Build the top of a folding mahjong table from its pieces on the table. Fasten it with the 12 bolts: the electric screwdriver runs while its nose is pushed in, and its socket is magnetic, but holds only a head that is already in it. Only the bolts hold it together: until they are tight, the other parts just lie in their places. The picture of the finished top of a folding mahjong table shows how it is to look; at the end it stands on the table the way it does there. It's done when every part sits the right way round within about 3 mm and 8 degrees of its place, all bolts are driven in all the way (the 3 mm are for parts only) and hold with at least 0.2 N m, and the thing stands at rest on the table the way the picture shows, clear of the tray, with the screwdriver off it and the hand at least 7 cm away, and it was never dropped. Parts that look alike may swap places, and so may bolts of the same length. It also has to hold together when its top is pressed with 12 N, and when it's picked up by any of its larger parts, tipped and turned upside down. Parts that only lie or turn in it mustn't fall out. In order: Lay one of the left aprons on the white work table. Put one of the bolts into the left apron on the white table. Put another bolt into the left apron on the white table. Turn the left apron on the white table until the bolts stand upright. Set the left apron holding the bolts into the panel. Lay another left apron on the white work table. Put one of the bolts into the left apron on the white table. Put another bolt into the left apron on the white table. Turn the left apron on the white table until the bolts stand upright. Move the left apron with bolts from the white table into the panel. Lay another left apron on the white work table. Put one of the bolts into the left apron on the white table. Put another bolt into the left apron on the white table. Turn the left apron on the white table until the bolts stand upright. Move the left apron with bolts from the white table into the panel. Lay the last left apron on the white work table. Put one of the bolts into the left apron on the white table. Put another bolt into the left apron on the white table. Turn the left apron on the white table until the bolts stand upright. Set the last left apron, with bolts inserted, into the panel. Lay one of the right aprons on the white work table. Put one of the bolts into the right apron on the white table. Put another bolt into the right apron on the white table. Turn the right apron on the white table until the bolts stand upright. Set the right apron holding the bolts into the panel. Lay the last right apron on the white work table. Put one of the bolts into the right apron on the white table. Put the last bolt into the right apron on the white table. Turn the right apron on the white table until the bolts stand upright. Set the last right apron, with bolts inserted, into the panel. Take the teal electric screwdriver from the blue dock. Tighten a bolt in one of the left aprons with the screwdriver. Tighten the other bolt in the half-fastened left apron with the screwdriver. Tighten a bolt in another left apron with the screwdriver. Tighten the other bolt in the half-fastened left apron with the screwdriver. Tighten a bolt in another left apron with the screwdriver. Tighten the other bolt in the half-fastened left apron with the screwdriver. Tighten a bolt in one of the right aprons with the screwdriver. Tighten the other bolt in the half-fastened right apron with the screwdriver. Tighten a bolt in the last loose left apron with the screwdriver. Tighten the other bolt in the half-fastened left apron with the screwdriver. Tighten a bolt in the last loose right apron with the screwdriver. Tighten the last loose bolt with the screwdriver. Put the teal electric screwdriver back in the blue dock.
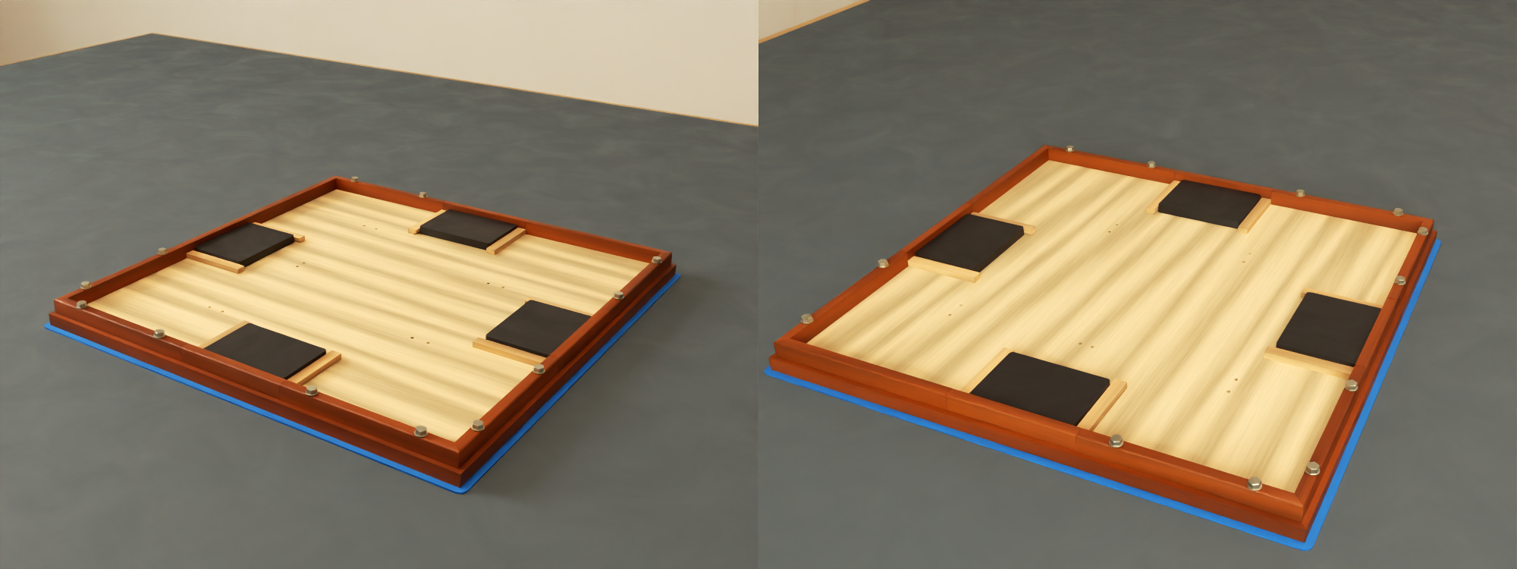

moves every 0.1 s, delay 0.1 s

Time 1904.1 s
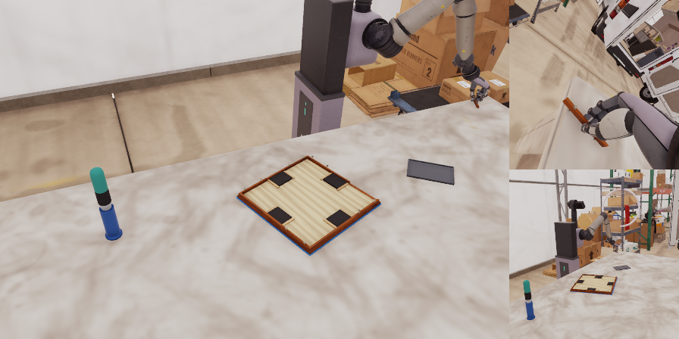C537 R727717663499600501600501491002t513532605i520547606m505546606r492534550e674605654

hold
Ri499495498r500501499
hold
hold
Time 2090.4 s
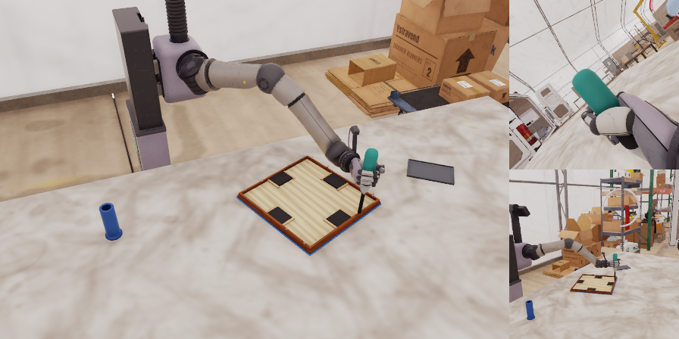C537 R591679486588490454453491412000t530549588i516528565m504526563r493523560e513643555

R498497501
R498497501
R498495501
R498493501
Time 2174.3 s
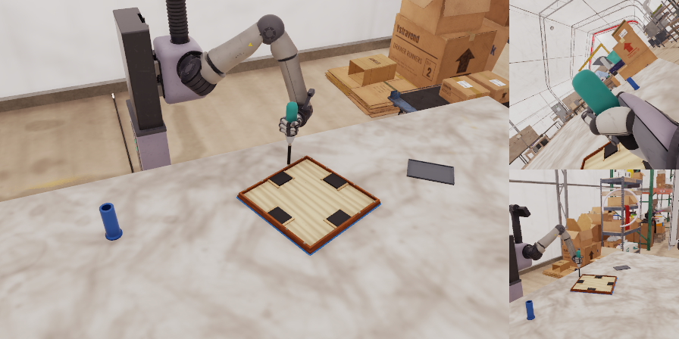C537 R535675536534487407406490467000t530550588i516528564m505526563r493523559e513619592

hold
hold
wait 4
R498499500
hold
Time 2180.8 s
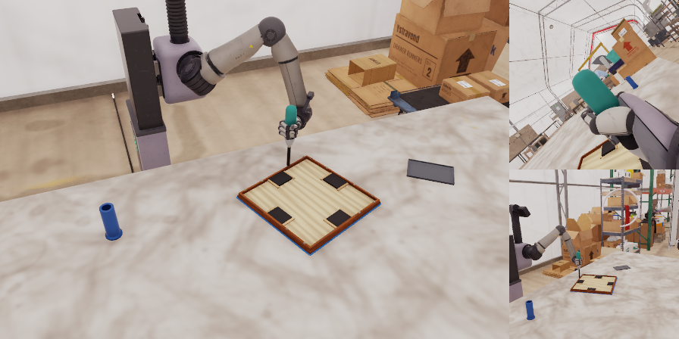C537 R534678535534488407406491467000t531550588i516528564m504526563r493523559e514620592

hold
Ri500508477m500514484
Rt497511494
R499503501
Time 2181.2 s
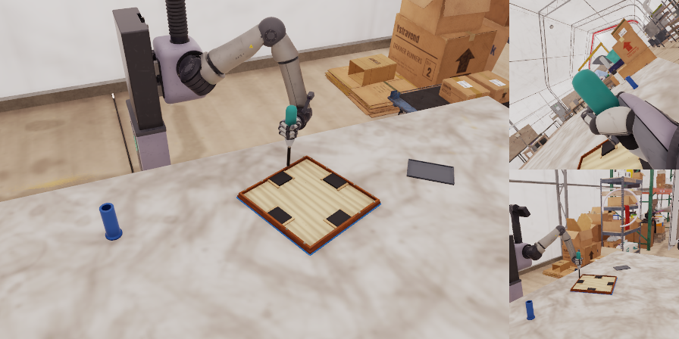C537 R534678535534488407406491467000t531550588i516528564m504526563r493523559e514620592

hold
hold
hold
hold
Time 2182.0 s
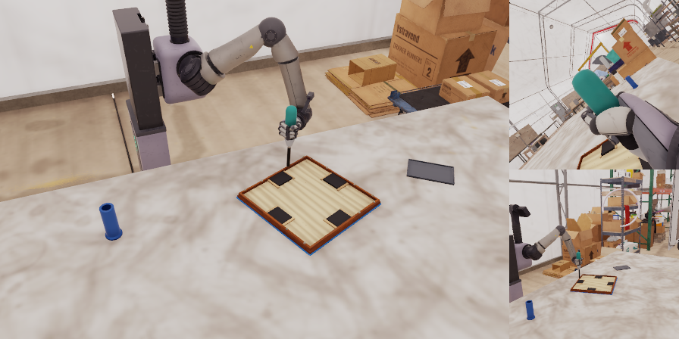C537 R534678535534488407406491467000t530550588i516528564m505526563r493523559e514621592

hold
hold
R499503501
Rm500514484
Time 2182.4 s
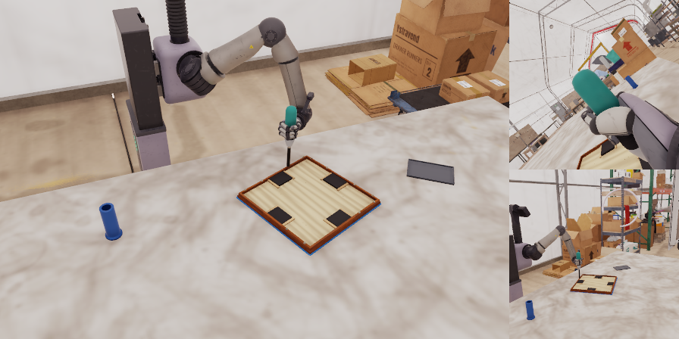C537 R534678535534488407406491467000t530550588i516528564m505526563r493523559e514621592

hold
hold
R500503501m499514484
hold
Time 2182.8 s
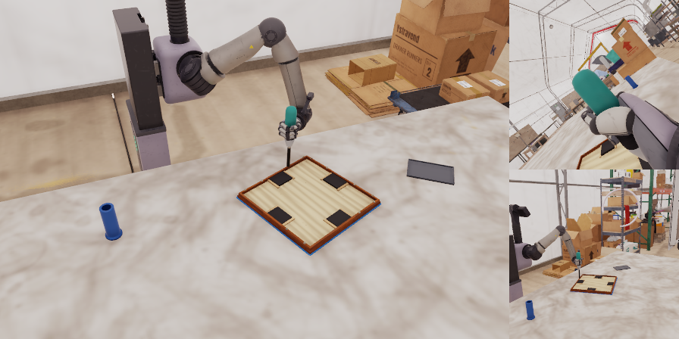C537 R534679535534488407406491467000t530550588i516528564m505526563r493523559e514621592

hold
hold
Rt498511494
hold
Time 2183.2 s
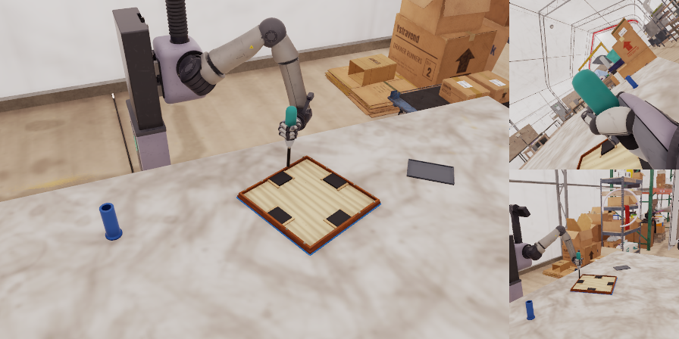C537 R534679535535488407406491466000t530550588i516528564m504526563r493523559e514621592

hold
hold
hold
R499503501
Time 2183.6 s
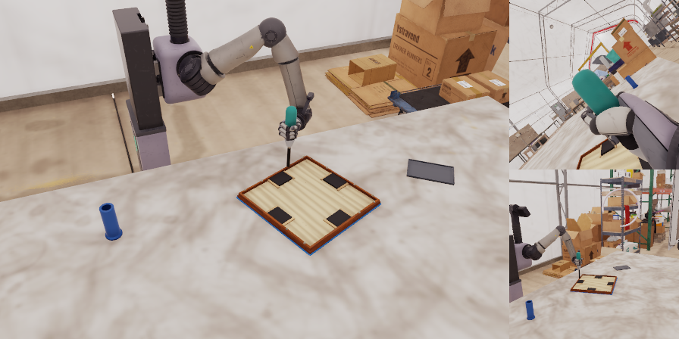C537 R534679535534488407406491467000t531549589i516528564m504526563r493523559e514621592

hold
hold
hold
hold
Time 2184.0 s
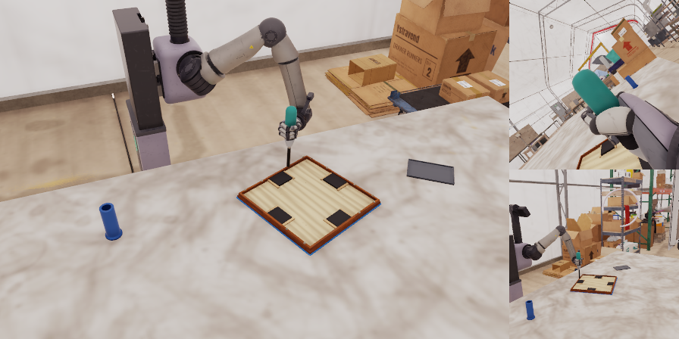C537 R534679535534488407406491467000t531549589i516528564m504526563r493523559e514621592

hold
hold
Rm500514484
Rt499511493
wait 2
R499502501e503506518
R499499501t498511494
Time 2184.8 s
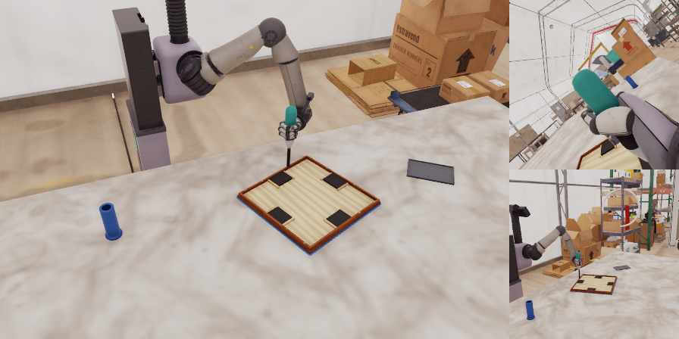C537 R534679535534488407406491467000t531550588i516528564m505526563r493523559e514621592

R499496501
R499496501m501514484
R499495501
R499493502
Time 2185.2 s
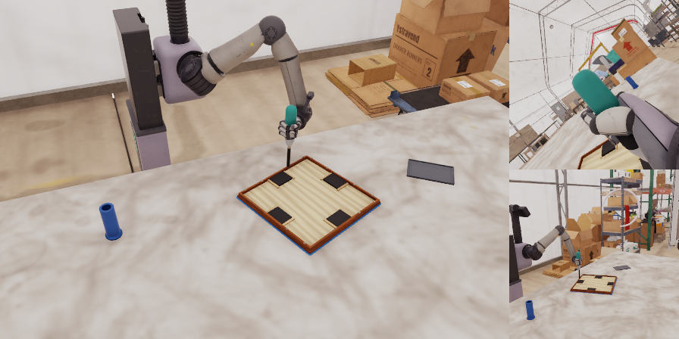C537 R534678535534488407406491467000t531550588i516528564m505526563r493523559e514621596

R499492502
hold
Rr498512483
Rm500514484
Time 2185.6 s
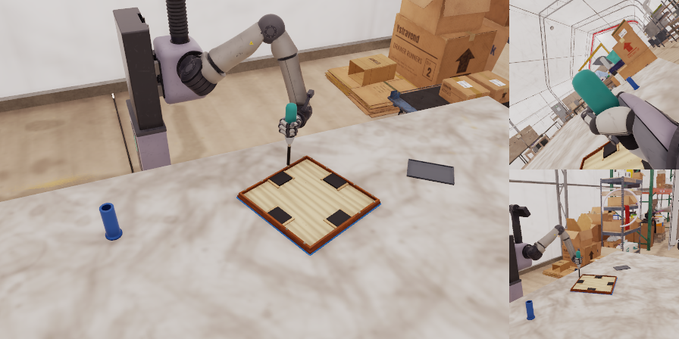C537 R534676536534487407406490467000t531550588i516528564m505526563r493523559e513620597

Rt497511494
hold
hold
Ri501508477m499514484
hold
Rr499512483
hold
hold
hold
Rm501514484
hold
hold
Rr500512483
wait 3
R500498501
R504497505501498500500
R509496510501496499500
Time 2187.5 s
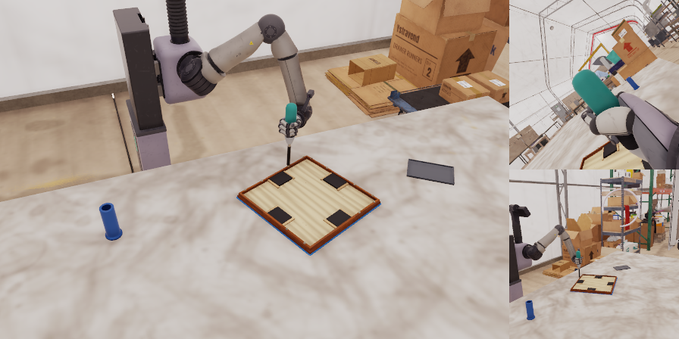C537 R534676535534487407406490467000t530550588i516528564m505526563r493523559e513620597

R519493518501492499500r499512483
R527491524500488499500
R530491526500487500500m500514484
R527492524500488500500
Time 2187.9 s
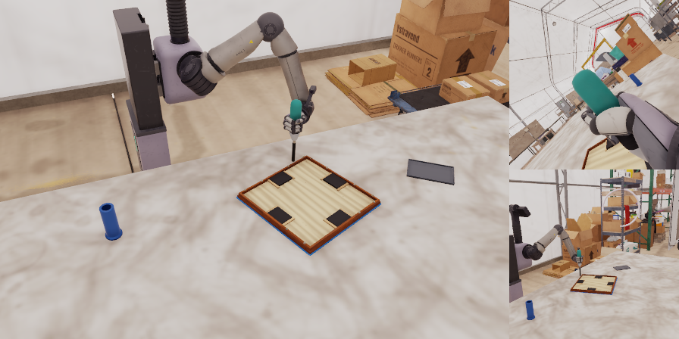C537 R540675540541488410409492459000t530550588i516528564m505526563r493523559e512619600

R520494518501492500500
R513495512501494500500r498512483
R506497507
hold
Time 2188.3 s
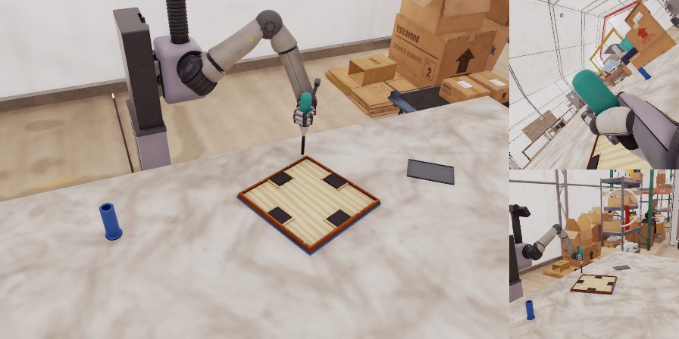C537 R549673547551487415414492449000t530550588i516528564m505526563r493523559e511619604

Ri500508477m499514484
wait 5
Rt499511493m501514484
Rr499512484
hold
Rt498511494
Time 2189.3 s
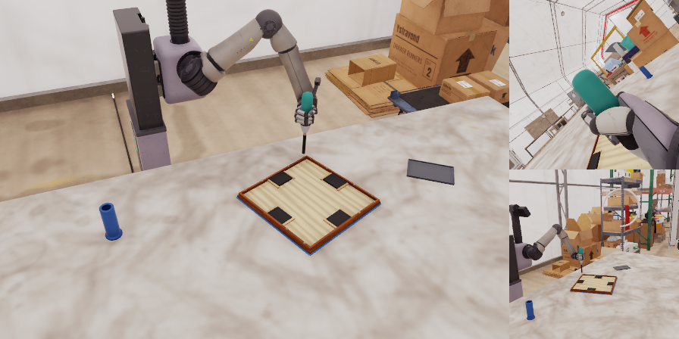C537 R549673548552488416415492448000t531550588i516528564m505526563r493523559e511618604

hold
hold
hold
Ri501508477r500512483
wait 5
Rr499512483
hold
R499499501
R499500501
R499502501r498512483
R499504501
R499504501m499514484
R499504501
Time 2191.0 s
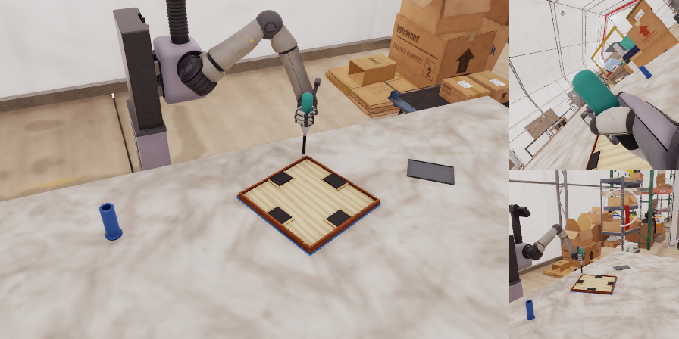C537 R549674548552488416415492448000t531550588i516528564m505526563r493523559e512620604

hold
hold
R499499500
hold
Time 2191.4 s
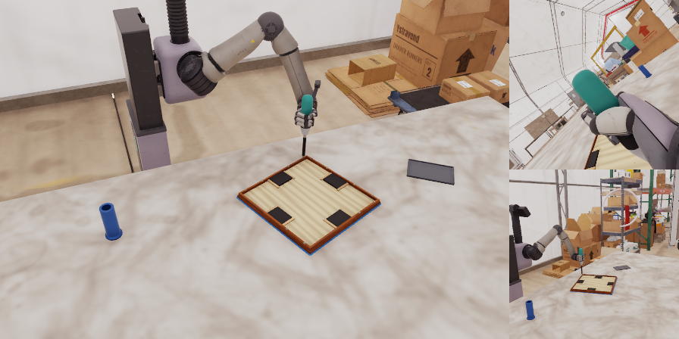C537 R550675548552488416415492448000t531550588i516528564m504526563r493523559e512620604

Rm500514484
R499499501r499512483
hold
Rm501514484
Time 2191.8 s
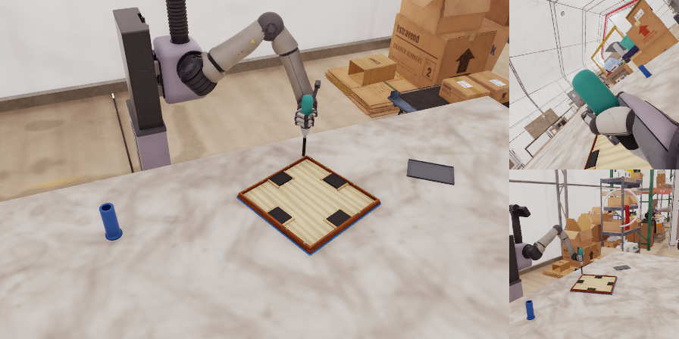C537 R550675548552488416415492448000t531550588i516528564m504526563r493523559e513620604

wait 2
Ri500508477
R498499500
Rt497511494
R497499499
R497499499
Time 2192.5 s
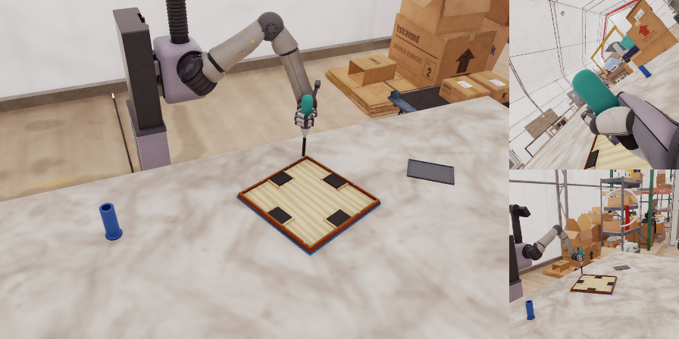C537 R549675548552488416415492448000t530550588i516528564m505526563r493523559e512620604

R497499499
R497499499r500512483
hold
R497499500
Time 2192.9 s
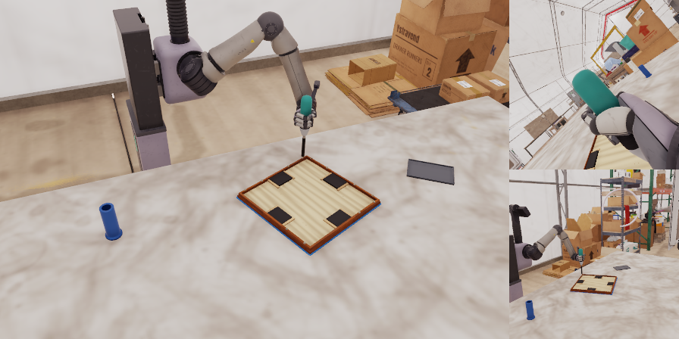C537 R549675548552488416415492448000t530550588i516528564m505526563r493523559e512620604

R497499500
hold
Rt498511493m499514484r499512483
R498499500
R499500501
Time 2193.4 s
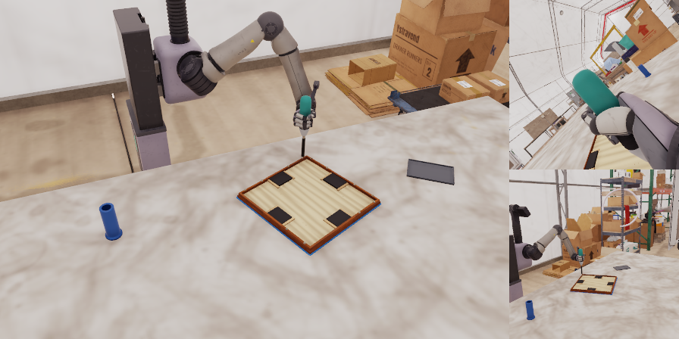C537 R548675547552488415415493448000t530550588i516528564m504526563r493523559e512620604

R499501501
R500503501
Rr498512483
Rt499511494
R499501501
Ri501508477m501514484
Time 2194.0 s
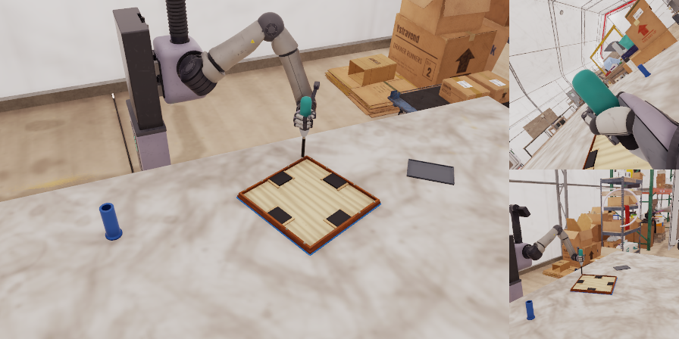C537 R549676547552488415415493448000t530550588i516528564m504526563r493523559e513621603

hold
R499498502
R500497502
hold
R500498502
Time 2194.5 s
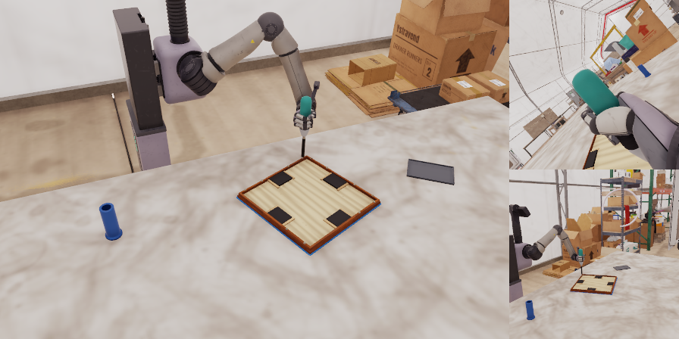C537 R549676548552488416415492448000t531550588i516528564m505526563r493523559e513620604

hold
Rr499512483
hold
Rm499514484
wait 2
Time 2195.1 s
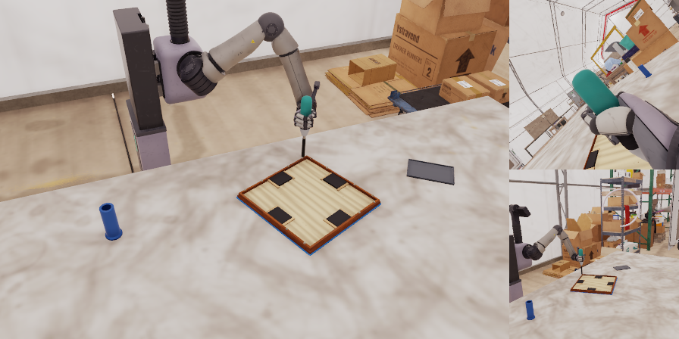C537 R549676548552487416415492448000t530550588i516528564m504526563r493523559e513621604

Rt497511494
hold
hold
Ri500508477
R498499501
R498501500m501514484
R498503500
R499504500
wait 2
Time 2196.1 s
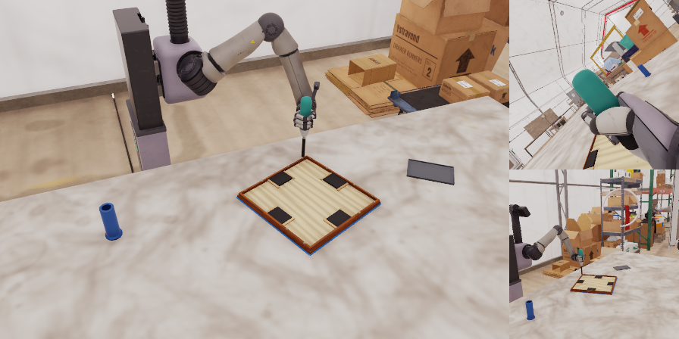C537 R549677548552488416415492448000t530550588i516528564m505526563r493523559e513621604

R499502500
R499503500
hold
R499503501
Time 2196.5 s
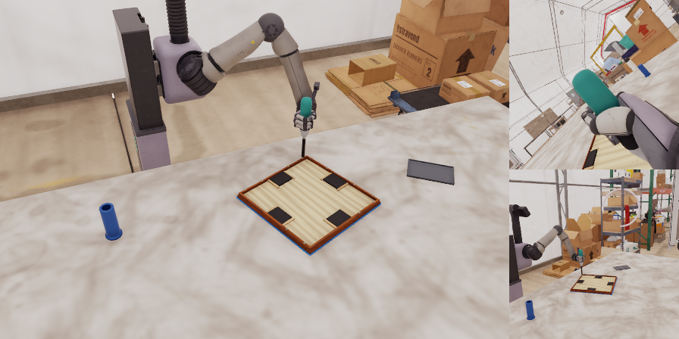C537 R549677548552488416415492448000t530550588i516528564m505526563r493523559e513621603

hold
R499503501m499513484
hold
R499503501
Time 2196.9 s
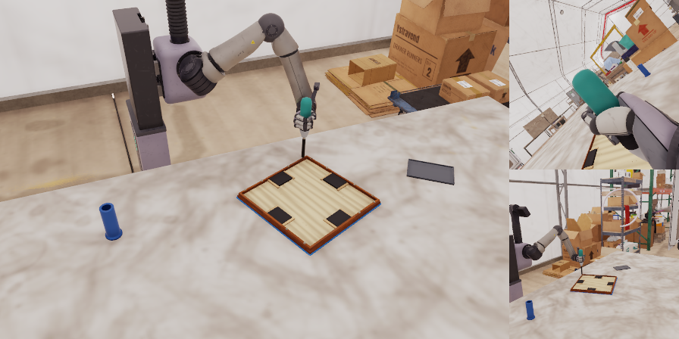C537 R549677548552488416415492448000t530550588i516528564m504526563r493523559e513621603

hold
R499503501t498511493
hold
R499503501
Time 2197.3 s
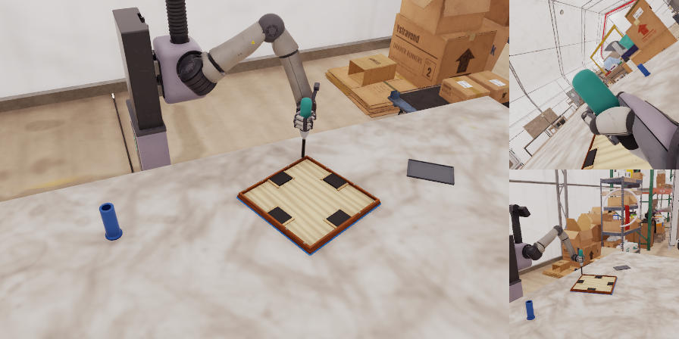C537 R549677548552488416415492448000t530550588i516528564m504526563r493523559e513622603

hold
R499503501t499511494
R499504501m500514484
Ri501508477
